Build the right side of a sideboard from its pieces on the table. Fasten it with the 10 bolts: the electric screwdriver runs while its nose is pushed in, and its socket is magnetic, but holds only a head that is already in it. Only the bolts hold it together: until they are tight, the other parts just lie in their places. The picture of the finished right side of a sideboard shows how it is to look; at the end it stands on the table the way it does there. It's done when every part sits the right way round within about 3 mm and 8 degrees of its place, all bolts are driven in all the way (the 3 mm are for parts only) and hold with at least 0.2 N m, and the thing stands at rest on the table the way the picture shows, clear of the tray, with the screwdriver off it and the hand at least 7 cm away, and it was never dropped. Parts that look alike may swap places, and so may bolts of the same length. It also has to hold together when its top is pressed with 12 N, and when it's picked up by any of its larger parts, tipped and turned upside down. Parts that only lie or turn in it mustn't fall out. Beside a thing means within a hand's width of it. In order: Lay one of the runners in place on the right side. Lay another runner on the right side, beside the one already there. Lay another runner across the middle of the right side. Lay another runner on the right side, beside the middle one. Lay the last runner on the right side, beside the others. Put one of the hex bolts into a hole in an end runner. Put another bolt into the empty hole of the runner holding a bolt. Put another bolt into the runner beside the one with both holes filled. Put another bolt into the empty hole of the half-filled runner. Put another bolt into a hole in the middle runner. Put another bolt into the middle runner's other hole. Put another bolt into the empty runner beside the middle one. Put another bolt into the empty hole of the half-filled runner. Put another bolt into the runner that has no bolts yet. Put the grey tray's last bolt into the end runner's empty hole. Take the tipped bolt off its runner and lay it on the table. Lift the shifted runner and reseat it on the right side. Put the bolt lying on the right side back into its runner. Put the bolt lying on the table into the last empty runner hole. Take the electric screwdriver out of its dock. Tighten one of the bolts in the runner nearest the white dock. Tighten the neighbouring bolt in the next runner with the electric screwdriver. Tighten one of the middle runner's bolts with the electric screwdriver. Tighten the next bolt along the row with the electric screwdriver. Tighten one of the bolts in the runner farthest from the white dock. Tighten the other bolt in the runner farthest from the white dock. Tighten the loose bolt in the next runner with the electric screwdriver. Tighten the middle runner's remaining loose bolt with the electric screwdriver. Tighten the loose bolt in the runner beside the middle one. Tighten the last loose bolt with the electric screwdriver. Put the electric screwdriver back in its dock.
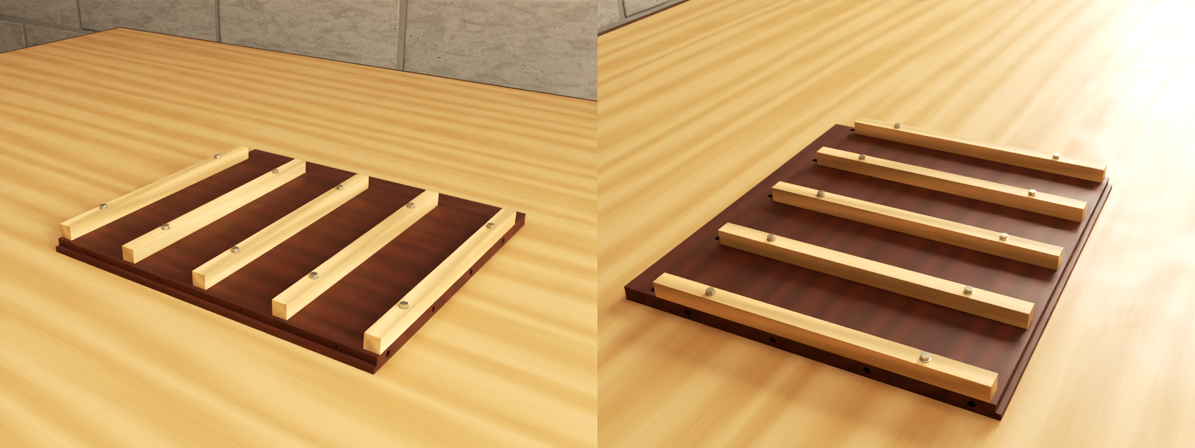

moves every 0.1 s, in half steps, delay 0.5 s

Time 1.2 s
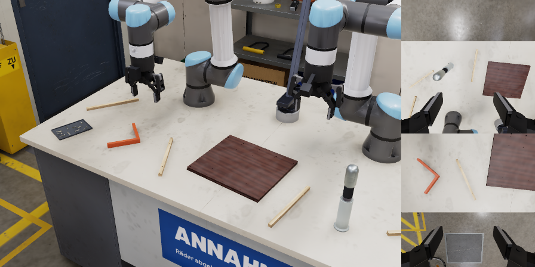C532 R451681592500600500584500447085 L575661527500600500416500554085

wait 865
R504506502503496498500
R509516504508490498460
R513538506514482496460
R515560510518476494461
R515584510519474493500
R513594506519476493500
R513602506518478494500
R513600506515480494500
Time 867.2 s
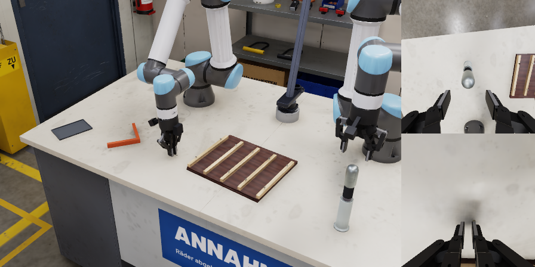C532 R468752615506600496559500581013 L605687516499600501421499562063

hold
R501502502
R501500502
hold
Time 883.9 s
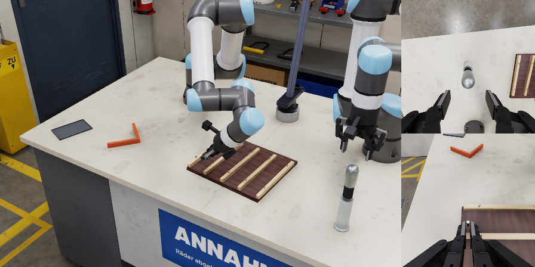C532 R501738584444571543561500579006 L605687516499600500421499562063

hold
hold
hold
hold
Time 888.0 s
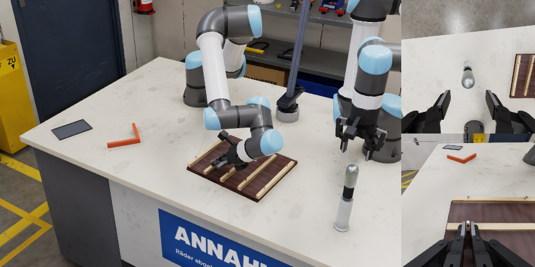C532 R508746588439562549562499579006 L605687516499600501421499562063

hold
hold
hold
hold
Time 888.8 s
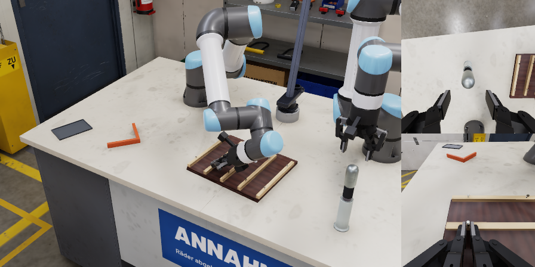C532 R508747588439562549562499579006 L605687516499600501421499562063

hold
hold
hold
hold
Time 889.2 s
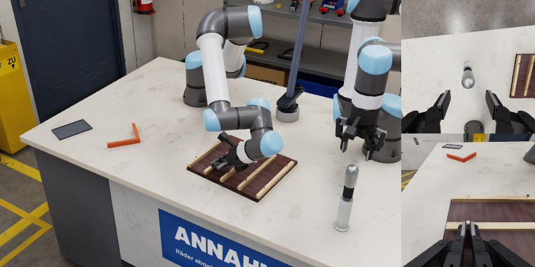C532 R508747588439562549562499579006 L605687516499600501421499562063

hold
hold
hold
hold
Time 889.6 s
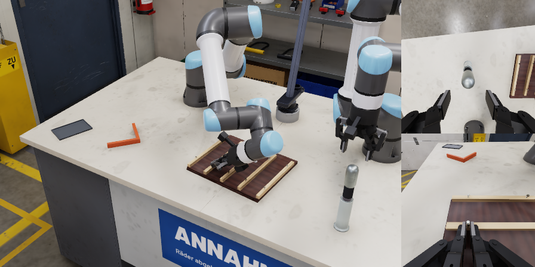C532 R508747588439562549562499579006 L605687516499600501421499562063

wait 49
R498500501500500500514
R498500501500500500506
R500500500
hold
L500504500
L500514500
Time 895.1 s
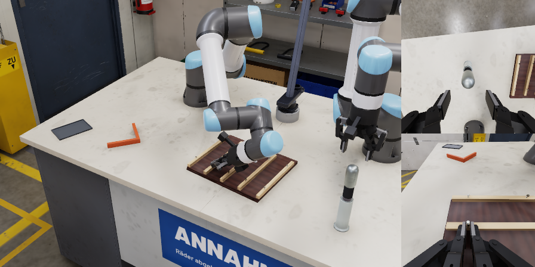C532 R508747588439562549562499579011 L605687516499600501421499562063

R500498500 L500530500
R503492498 L500552500
R506486494 L500566500
R507476491 L500568500
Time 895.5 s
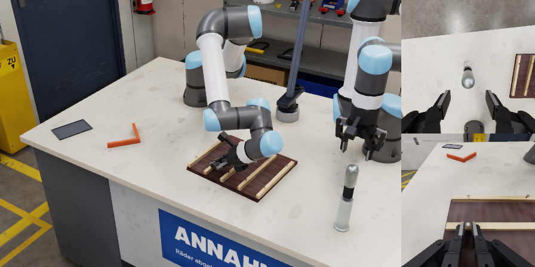C532 R508747588439562549562499579012 L605687516499600501421499562062

R509472492 L500560500
R510476494 L501548502
R507486496 L501536502
R503494498 L500524500
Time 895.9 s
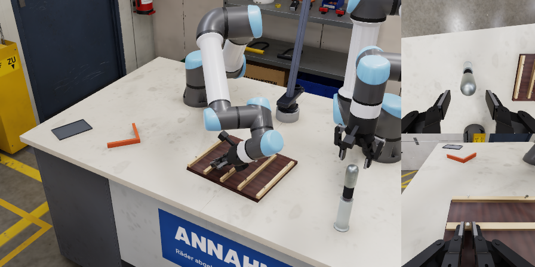C532 R509745588439562548562499579012 L605697516499600501421499562063

L500514500
hold
hold
L500498500499500498460
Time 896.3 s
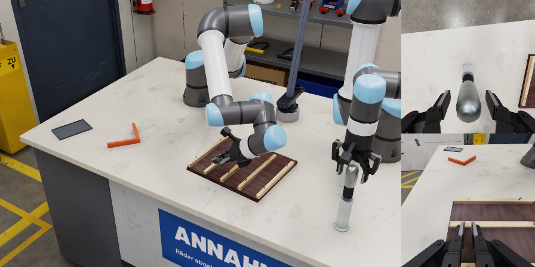C532 R511740586439562548561499579012 L605708516499600501421499562063

L500500500500500500460
L500500500500500500460
hold
hold
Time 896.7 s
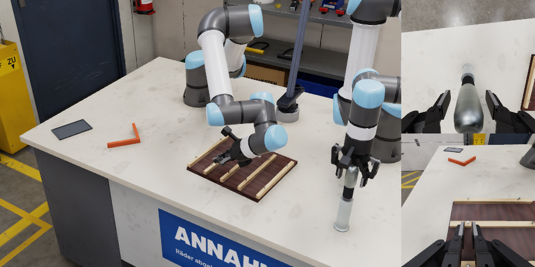C532 R511740586439562549562499579012 L605710516499600501421499562063

hold
L500500500500500500460
L500502500500500500490
L500502500500500500490
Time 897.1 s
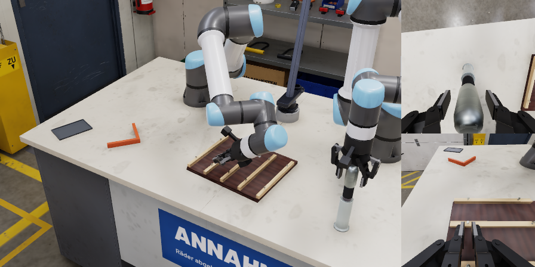C532 R511740586439562549562499579012 L605710516500600500421500562063

L500502500500500500490
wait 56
R500500500500498500500 L500500500
R506496499500494500500 L500488500
R514492496501488497505 L500470500
R526488494503478493500 L501444497
R535486493505470492496 L502424499
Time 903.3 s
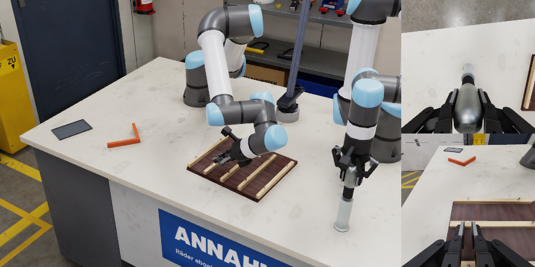C532 R511740586439562549562499579012 L605710516500600500421500562035

R540484493505466492500 L503412501
R540488493502464492500 L501412502
R540488493504464491500 L500412500
R541488494504464491500 L497416499
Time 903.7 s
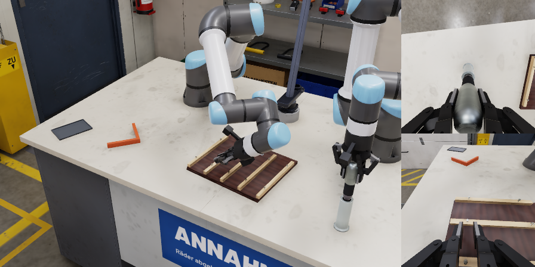C532 R514739585436563543554497584017 L605704516500600500421500562035

R538490494504464491500 L482430509
R540490493504464491500 L462444523
R540494493504464491500 L439464539
R541494494504464491500 L421486552
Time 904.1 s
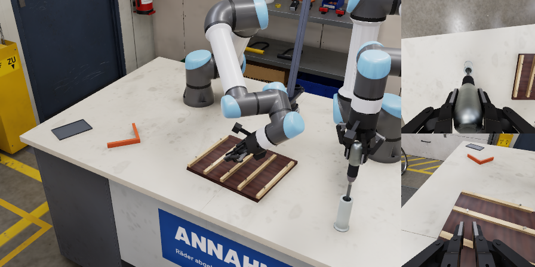C532 R523736584430566528530491595014 L606685516500600500421500562035

R543496493504464491500 L411504558
R543496491504464491500 L412514559
R542496492504464491500 L413520557
R543498493504464491500 L413524554
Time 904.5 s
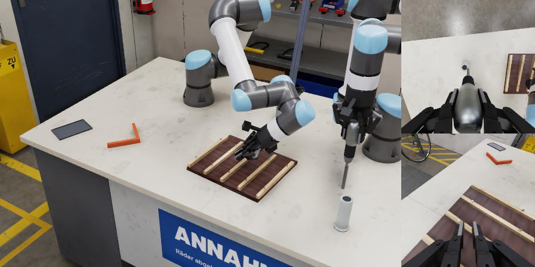C532 R531734582430570511503487599014 L598673521500600500421500562035

R541500494504464491500 L415530553
R543500493503464489500 L418536554
R543502493503466489500 L424544552
R541502494504464491500 L425552549
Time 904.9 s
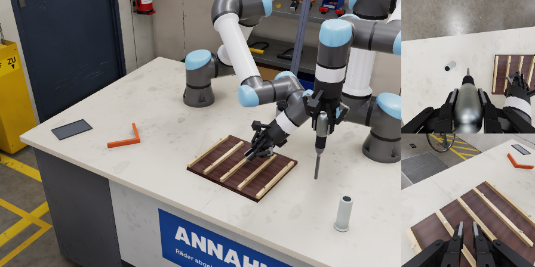C532 R541733581434575495475484595014 L579676533501600500421501562035

R542502492504464491500 L431558544
R542506492504466491500 L442558535
R537512492502468492500 L461554525
R531518493502472492500 L480546514
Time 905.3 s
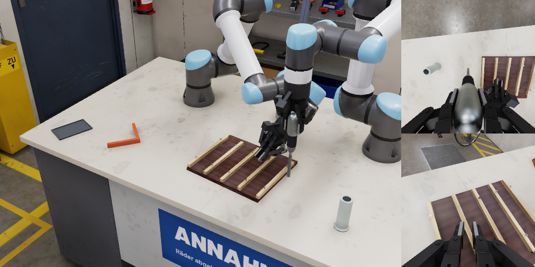C532 R550733579442580481450484585014 L561684545501600500421501562035

R520528498501482495500 L492532507
R510536501501490497500 L498518501
R505542501
R502538499
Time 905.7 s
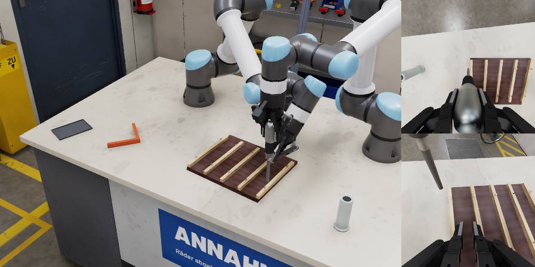C532 R559734577454583470428485568014 L549696553501600500421501562035

R499528498
R499518498 L500498500
R499510498
R499506498
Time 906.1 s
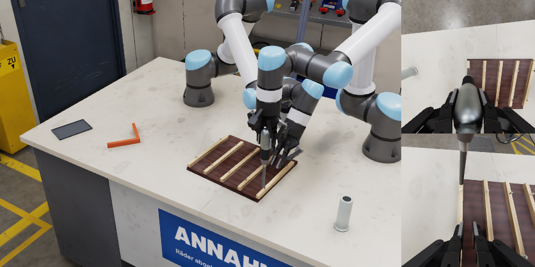C532 R562742577459585467422486561014 L548701554500600500421500562035

hold
hold
hold
hold
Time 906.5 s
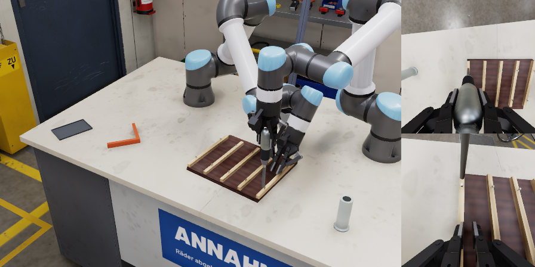C532 R562746577459585467422486561014 L548701554500600500421500562035

hold
hold
hold
hold
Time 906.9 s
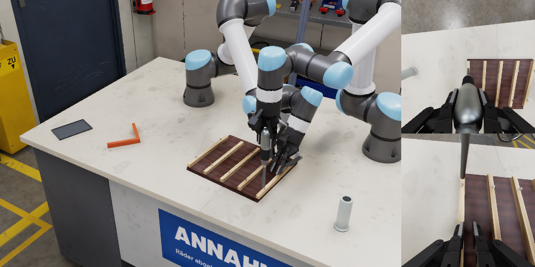C532 R562746577459585467422486561014 L548701554500600500421500562035

hold
hold
hold
hold
